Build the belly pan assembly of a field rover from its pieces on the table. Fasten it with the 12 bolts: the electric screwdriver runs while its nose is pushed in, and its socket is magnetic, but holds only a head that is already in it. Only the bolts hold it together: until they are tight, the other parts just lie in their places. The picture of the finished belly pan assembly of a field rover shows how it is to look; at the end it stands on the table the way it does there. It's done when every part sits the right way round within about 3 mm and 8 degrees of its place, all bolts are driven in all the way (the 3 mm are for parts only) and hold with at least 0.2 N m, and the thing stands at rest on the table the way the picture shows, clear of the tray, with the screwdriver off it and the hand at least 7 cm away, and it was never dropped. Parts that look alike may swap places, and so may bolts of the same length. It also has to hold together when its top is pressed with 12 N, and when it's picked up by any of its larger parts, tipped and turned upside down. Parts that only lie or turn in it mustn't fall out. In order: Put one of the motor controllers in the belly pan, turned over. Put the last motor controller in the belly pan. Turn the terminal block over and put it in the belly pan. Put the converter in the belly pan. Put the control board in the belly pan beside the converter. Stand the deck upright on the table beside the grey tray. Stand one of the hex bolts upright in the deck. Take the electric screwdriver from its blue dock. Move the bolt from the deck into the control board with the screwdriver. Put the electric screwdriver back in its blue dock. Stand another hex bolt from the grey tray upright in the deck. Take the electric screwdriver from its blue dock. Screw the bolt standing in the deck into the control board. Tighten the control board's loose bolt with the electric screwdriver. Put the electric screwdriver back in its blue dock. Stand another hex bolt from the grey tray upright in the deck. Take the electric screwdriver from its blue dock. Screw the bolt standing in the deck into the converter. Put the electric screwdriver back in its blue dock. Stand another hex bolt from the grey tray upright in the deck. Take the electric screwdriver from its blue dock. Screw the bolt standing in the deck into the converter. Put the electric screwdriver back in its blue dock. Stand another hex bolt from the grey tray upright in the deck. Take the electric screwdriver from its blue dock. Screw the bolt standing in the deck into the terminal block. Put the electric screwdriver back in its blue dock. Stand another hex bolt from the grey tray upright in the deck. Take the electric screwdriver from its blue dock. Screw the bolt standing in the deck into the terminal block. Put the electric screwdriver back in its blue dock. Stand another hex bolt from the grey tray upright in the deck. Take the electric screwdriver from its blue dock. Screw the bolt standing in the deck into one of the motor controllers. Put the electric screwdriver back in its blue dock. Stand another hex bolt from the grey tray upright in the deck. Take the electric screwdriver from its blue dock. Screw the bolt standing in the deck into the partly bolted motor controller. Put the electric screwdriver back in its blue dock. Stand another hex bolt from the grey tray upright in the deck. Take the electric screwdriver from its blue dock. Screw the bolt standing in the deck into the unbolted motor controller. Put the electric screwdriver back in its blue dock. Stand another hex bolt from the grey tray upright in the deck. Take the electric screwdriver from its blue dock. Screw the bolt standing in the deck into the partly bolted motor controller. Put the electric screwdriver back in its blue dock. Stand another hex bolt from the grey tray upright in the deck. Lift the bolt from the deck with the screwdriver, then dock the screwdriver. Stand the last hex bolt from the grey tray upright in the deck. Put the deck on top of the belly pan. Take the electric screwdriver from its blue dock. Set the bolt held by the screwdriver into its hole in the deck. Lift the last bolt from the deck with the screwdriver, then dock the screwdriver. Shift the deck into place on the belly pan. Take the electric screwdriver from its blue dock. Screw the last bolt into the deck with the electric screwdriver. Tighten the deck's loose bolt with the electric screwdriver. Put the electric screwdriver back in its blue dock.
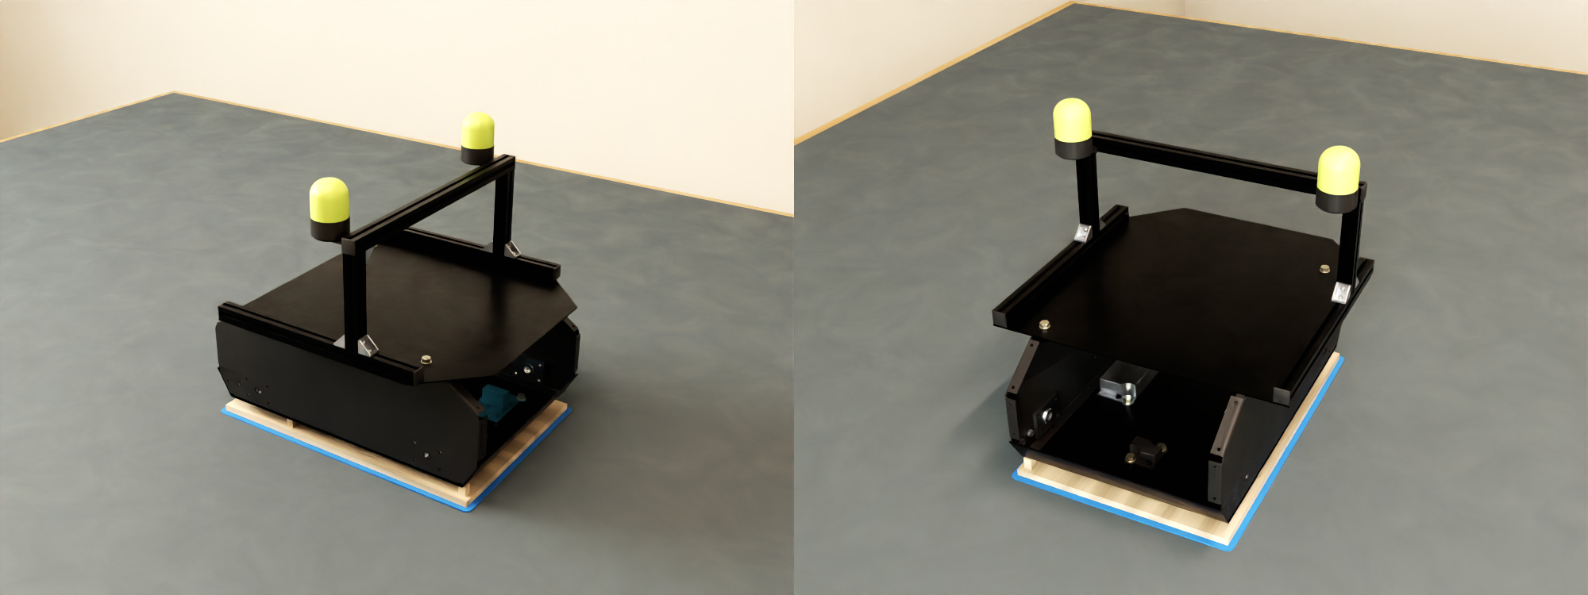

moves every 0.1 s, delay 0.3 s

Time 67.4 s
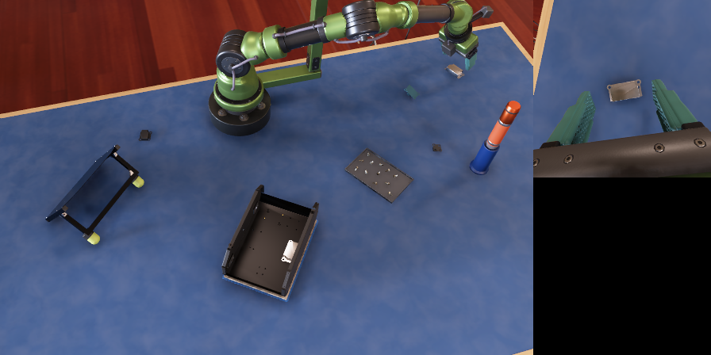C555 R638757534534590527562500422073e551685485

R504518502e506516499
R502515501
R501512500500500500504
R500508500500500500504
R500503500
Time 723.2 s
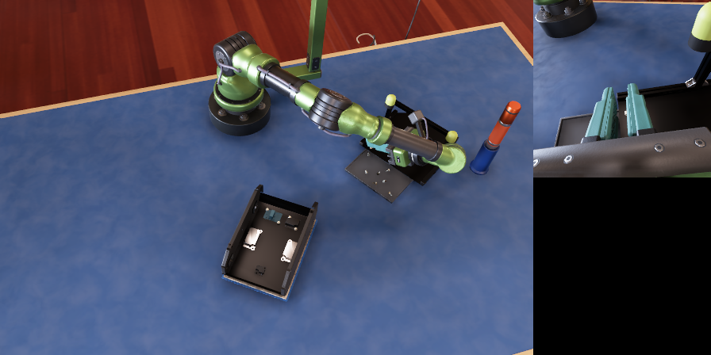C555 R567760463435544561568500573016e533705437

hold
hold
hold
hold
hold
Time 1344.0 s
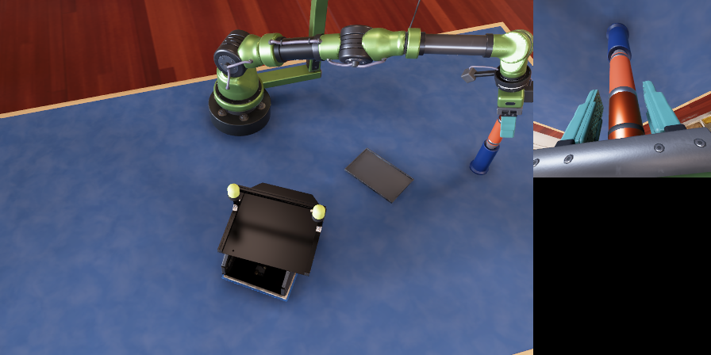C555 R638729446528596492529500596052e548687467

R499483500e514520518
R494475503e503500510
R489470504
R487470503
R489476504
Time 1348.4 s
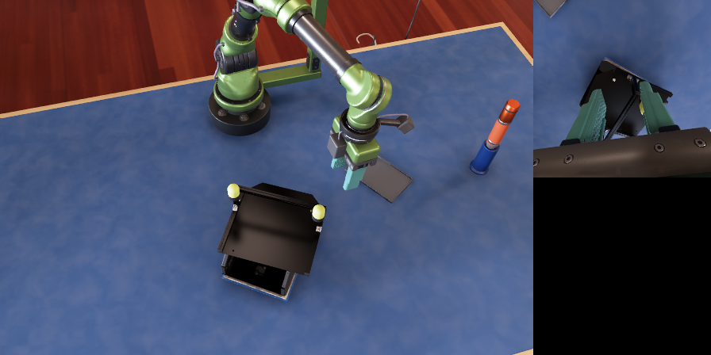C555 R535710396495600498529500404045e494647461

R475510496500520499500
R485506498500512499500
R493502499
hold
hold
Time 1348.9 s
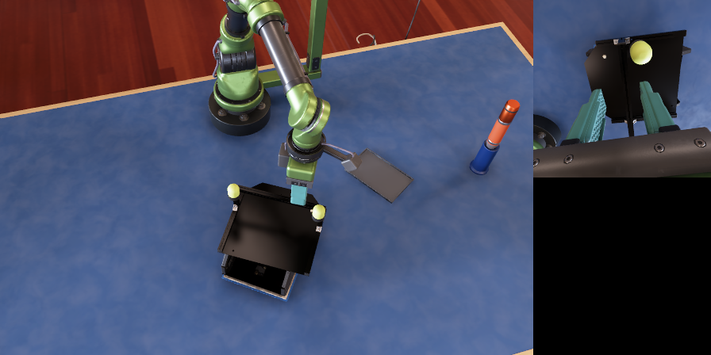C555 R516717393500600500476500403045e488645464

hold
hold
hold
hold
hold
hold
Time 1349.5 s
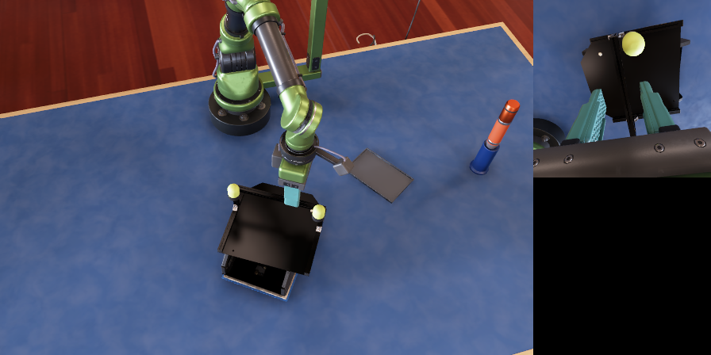C555 R514718393500600500472500404045e488645465

hold
hold
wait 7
R500500500500500500489
R493505502
R481513506500500500485
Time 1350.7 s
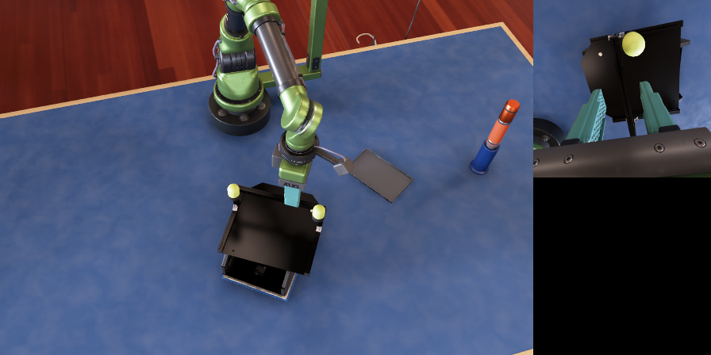C555 R514718393500600500472500404045e488645465

R478518508
R484520506
R492518502e495501497
R497516500
R500510500
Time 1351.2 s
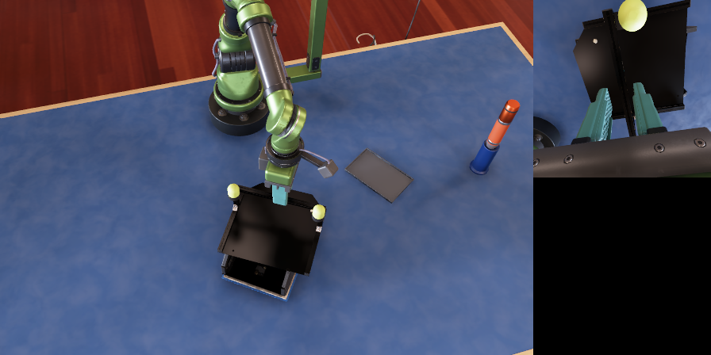C555 R507724395500600500472500404030e486644467

R501504500
hold
R500500500500501500470
hold
hold
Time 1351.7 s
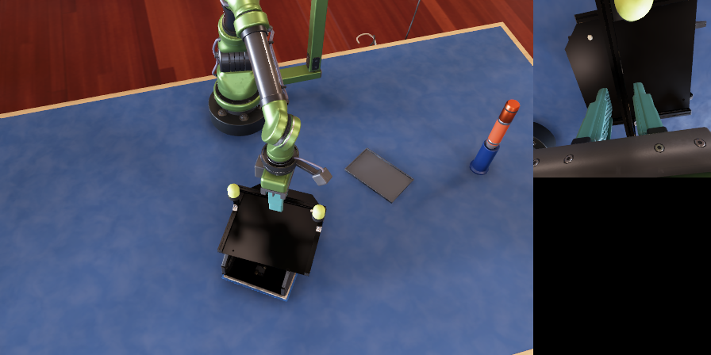C555 R506730395500600500472500404030e485644465

hold
hold
hold
hold
hold
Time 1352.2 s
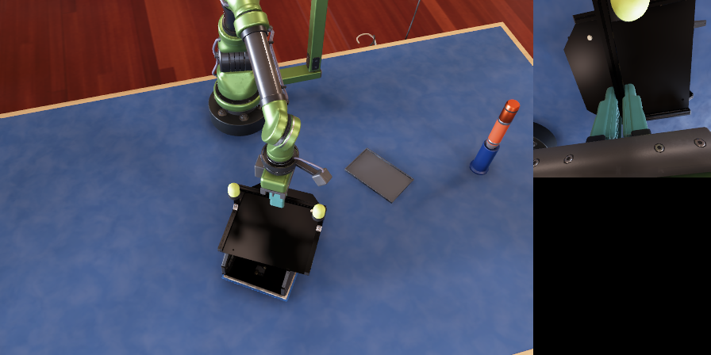C555 R506730395500600500472500404010e485644465

hold
hold
hold
hold
hold
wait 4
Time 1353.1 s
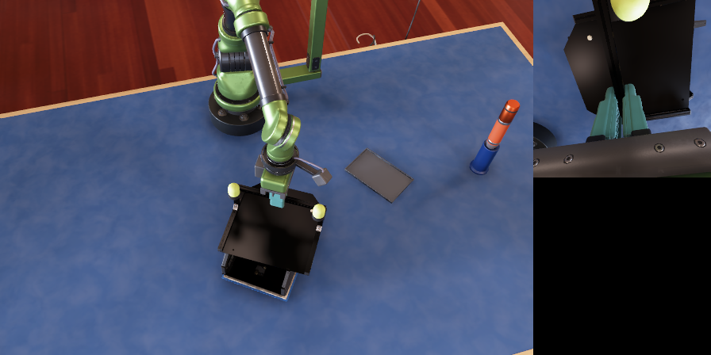C555 R506730395500600500472500404010e485644465

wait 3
R500500501500502500500
hold
R499499501500502500500
R499499501500503500500
R500499501500503500500
R500499501500502500500
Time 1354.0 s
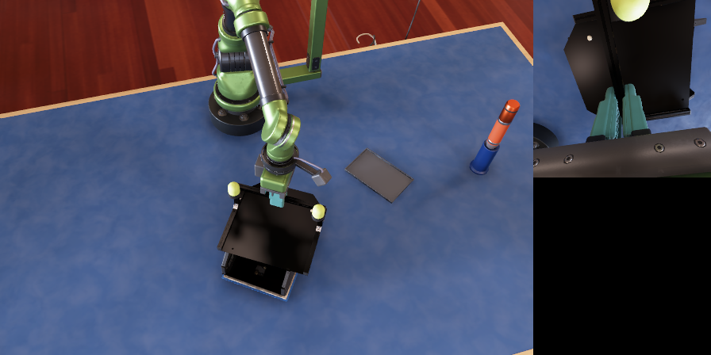C555 R506730395500600500470500405010e485644465

hold
R500500501500501500500
hold
hold
hold
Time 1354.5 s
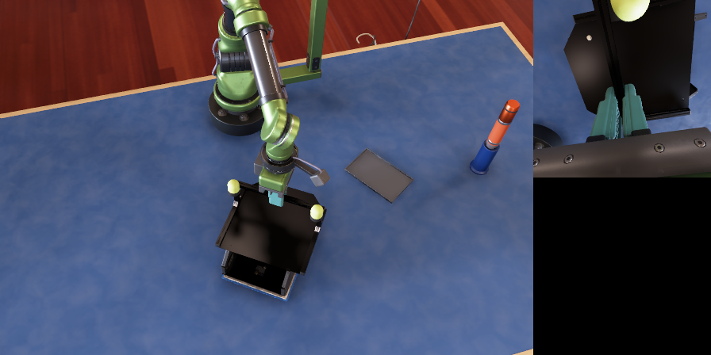C555 R505730396500600500466500406010e485644466

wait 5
R500499500500501500520
hold
hold
hold
hold
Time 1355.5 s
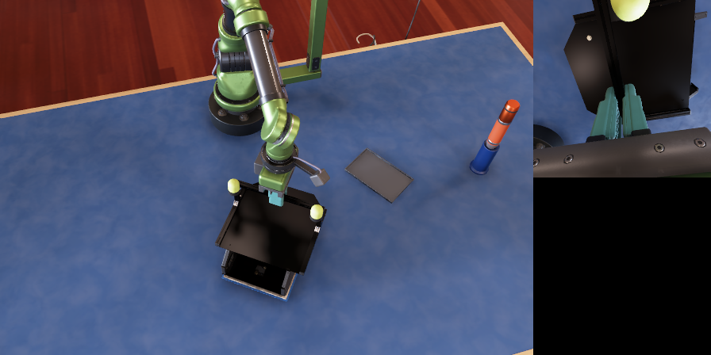C555 R505730396500600500465500406010e485644466

hold
hold
R500496500
R501488500
R506482498
R513482495
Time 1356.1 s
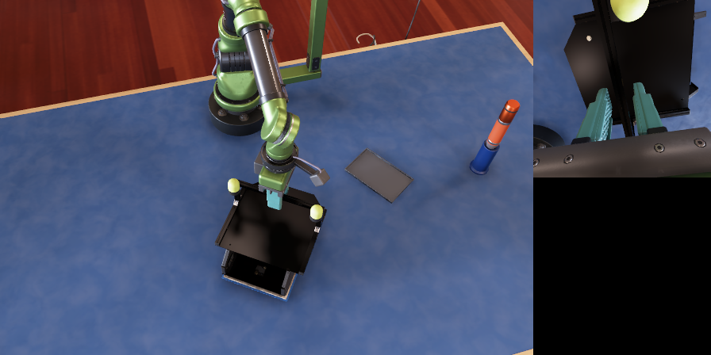C555 R505729396500600500465500406030e485644466

R518484494
R518486494
R512490496
hold
R501500500
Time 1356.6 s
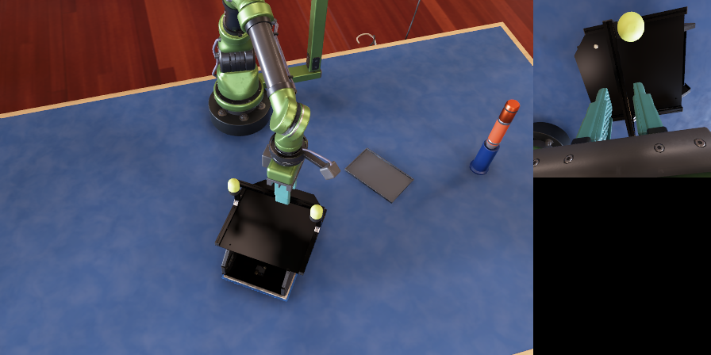C555 R510721395500600500465500406030e486644466

hold
R500500500
hold
hold
hold
hold
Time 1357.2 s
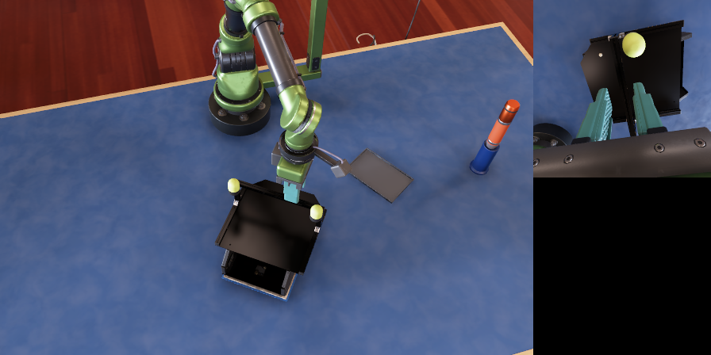C555 R514718394500600500465500406030e487645465

hold
hold
hold
hold
hold
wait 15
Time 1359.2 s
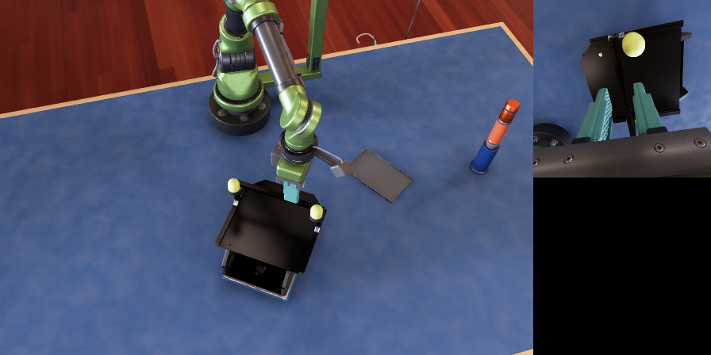C555 R513718393500600500465500406030e487645465

hold
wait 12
R500500500500499500500
R503498505500496501500
R507496511501491503500
R515493519501483504500
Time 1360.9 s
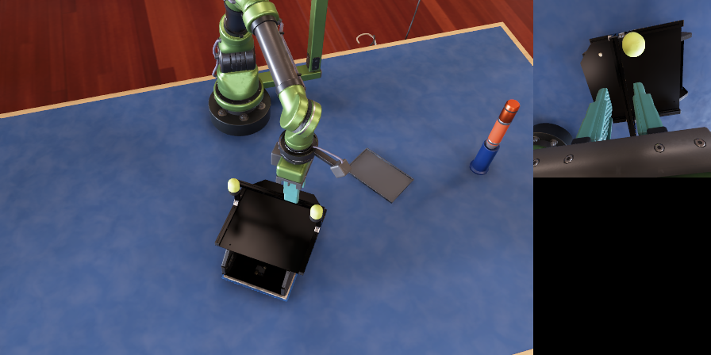C555 R513718393500600500465500406030e487645465

R523491525501476505504
R531491526500470505500
R536491525500467505503
R540492521500467504500
R543493518499467503500
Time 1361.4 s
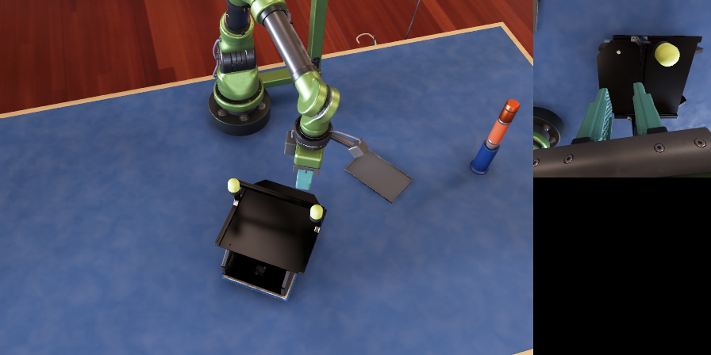C555 R518716400496600500484500401030e488643469

R544495519499467503503
R544496520499467503505
R543496518498466502500
R542496517498466502508
R543496517498467502500
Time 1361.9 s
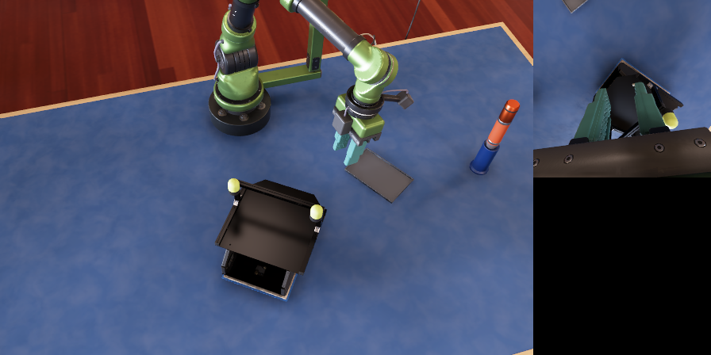C555 R542711413488599493550500414033e494643471

R544496517497467501503
R544495517497467500500
R545496516497466500503e516509492
R546497517497466500500
R547496518497467500500
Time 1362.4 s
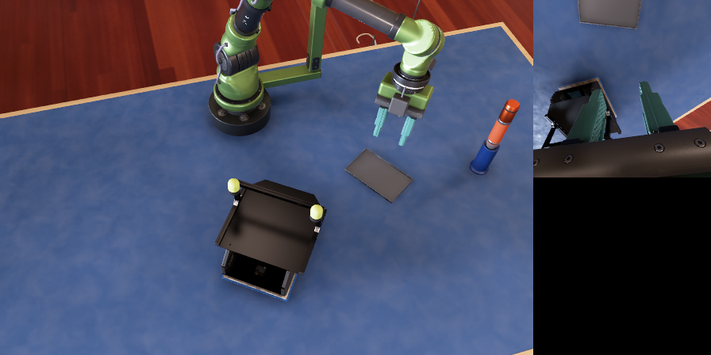C555 R563709422491598483590501456044e502646469

R547495518497467499500
R547496516497466499504
R547496517497466498500
R547496518497467498500
R547496518497467498500
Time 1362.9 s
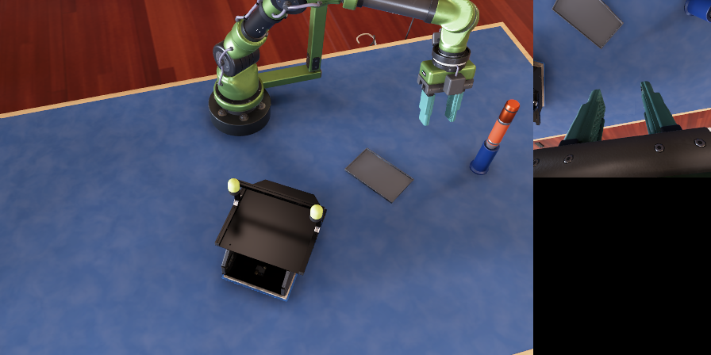C555 R592707432506597476597500525047e513652465

R547498518498466497500
R546500517498468497500
R543502515499471497504
R534503511499477497500
R523503506499484498500
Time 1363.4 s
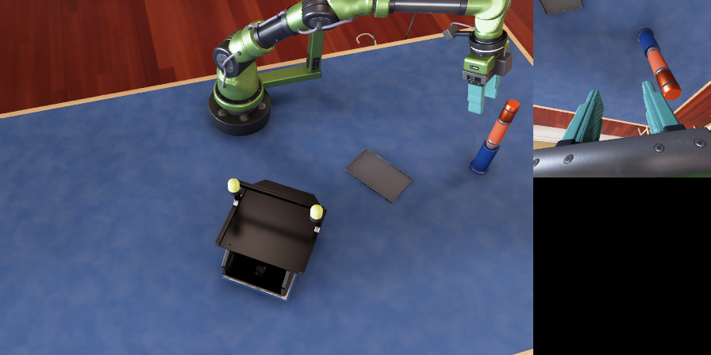C555 R618705442523595481562500578051e528662465

R512502503500492499500
R504501500500498499497
R501500499
hold
R500500500500500500507
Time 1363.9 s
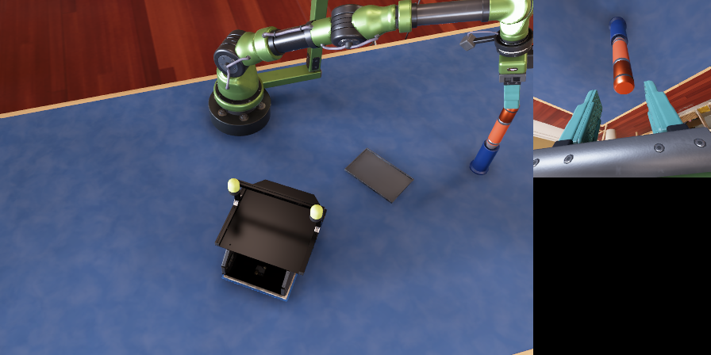C555 R633706448532594490529500596055e543676469

hold
hold
hold
hold
hold
hold
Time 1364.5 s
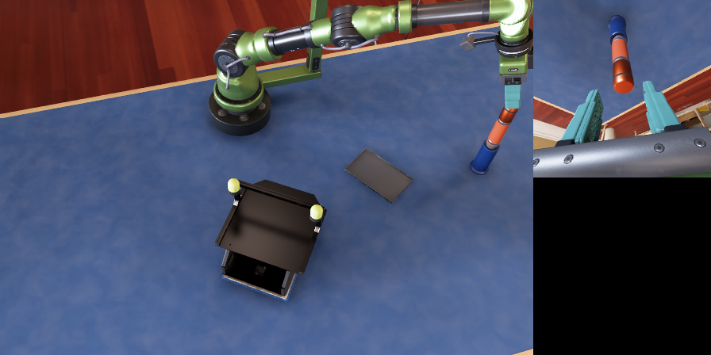C555 R633706447533594490529500596052e542676469

hold
hold
hold
hold
hold
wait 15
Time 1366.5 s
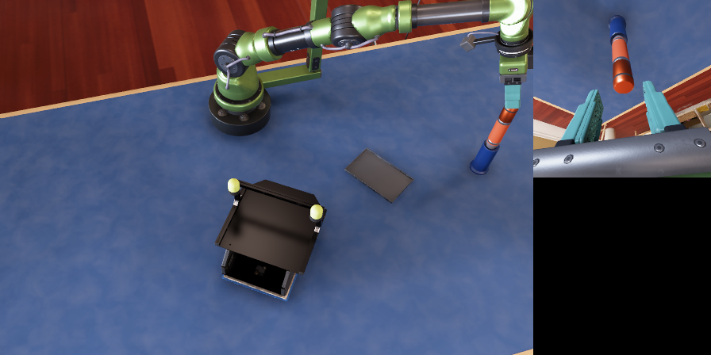C555 R633706447533594490529500596052e542676469

hold
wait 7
R502506500
R505516499500500501500
R508528498500500503500
R510536498500499503500
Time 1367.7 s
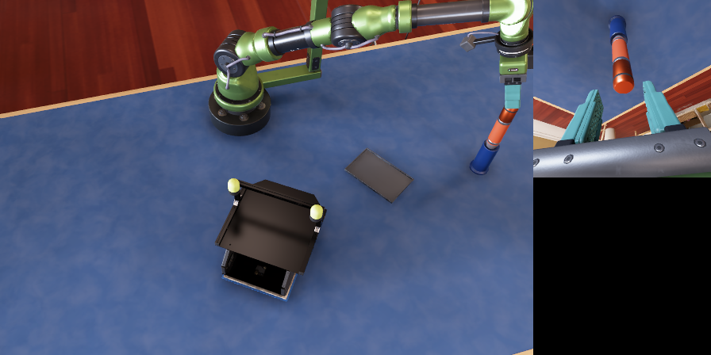C555 R634706447533594490529500596052e542676469

R508536499500499502500
R505531499500500502500
R503523500
R502515500
R500508500
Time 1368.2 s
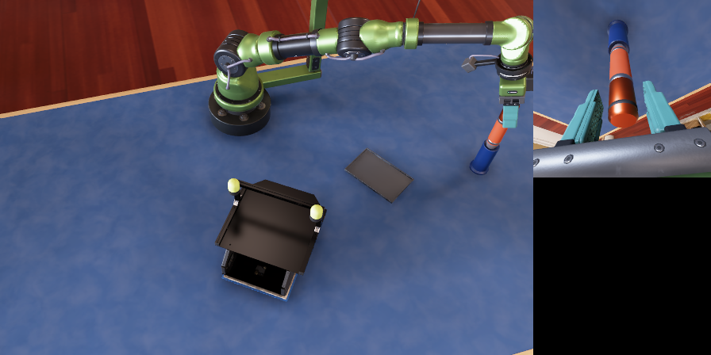C555 R637723447529595490528501596052e546683468

R500503500
hold
R500500500501500500460
R500500500500500500460
R500500500500500500460
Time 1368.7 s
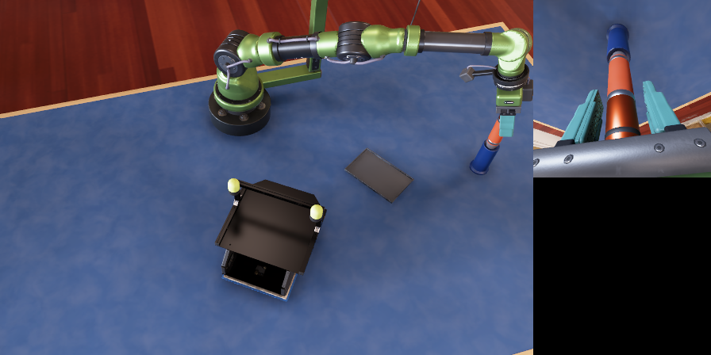C555 R638729447528596490529501596052e546685466

R500500500500500500460
R500500500500500500465
hold
hold
hold
hold
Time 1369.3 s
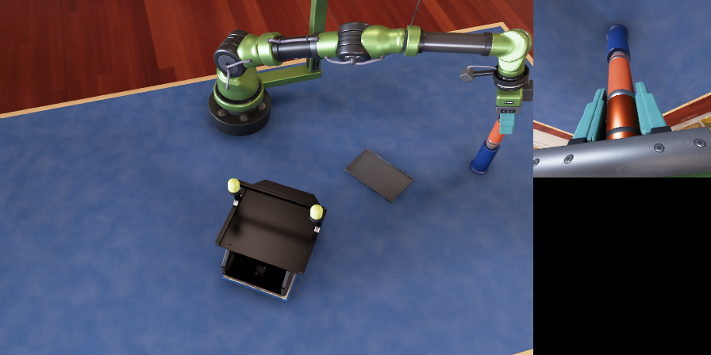C555 R638729447528596491528501596034e546685466

hold
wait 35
R500499500
R500496500
R500491500
R501485499501500500500
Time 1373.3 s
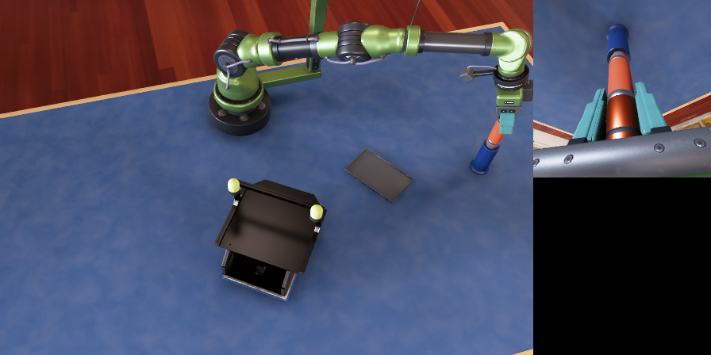C555 R638729447528596491528501596034e546685466

R500481499
R497481501499500497500
R494481502498500495500e473462480
R490478503498500493500
R488475503498500491500
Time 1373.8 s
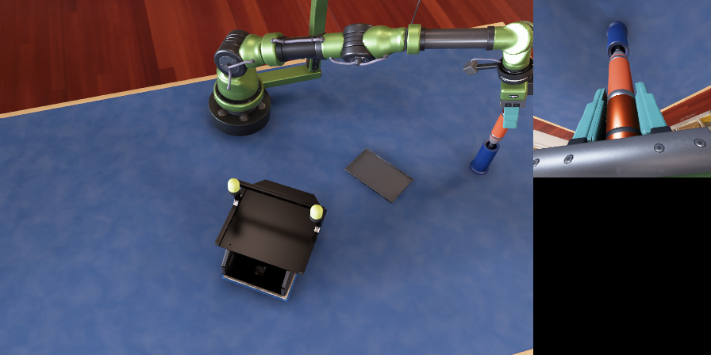C555 R638723446528596492529500596034e550689470

R487472502498500492500
R487471501499501495500
R484473496500504496500
R478478489500506497500
R470483483500509497500
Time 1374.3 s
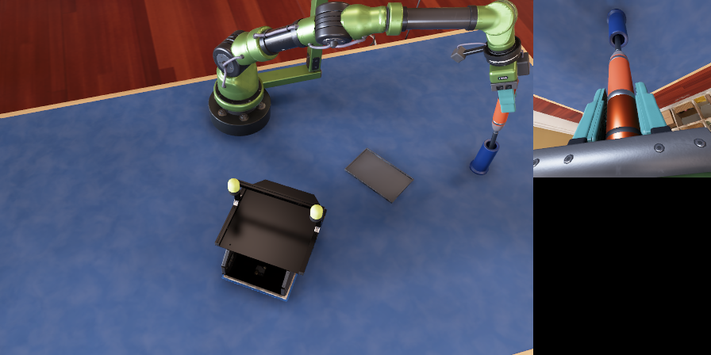C555 R633710448541590487529500596034e533669461

R462489481500513496500
R457492479500514496500
R456493479500514496500
R455492480499515496500
R455492482499515496500
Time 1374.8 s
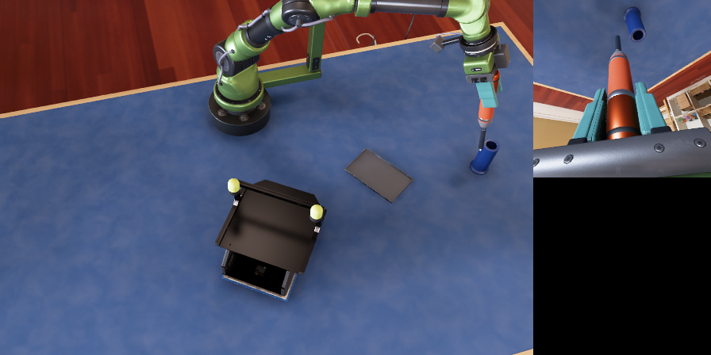C555 R617701440545587479545498589034e516656461

R455492483499514496500
R454492483498514496500
R453493484498515496500
R452494485498515496500
R451493486497515497500
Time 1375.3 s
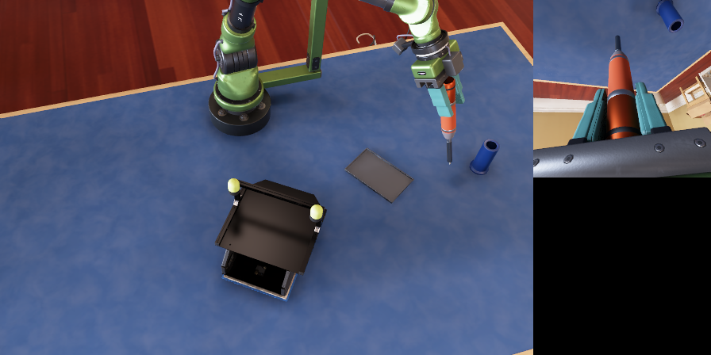C555 R594697430545583467565494576034e494643472

R451492488497515497500
R451492490497515496500
R452492491496515496500
R452491493496516497500
R451492495496516498500e500511538
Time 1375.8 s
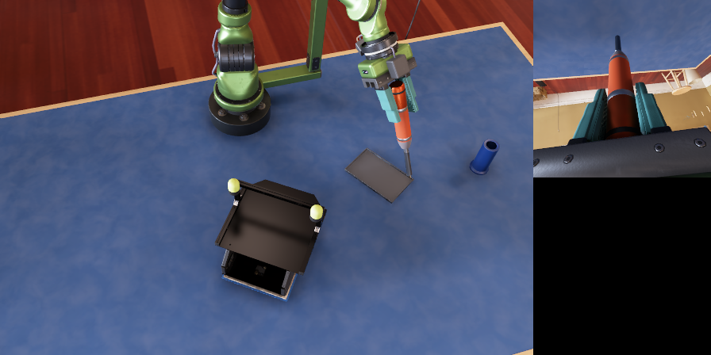C555 R565693422539577450585491552034e486639500

R451492495496516498500
R451492496495516498500
R451492497495516498500
R450492497495515498500
R450493494496513499500
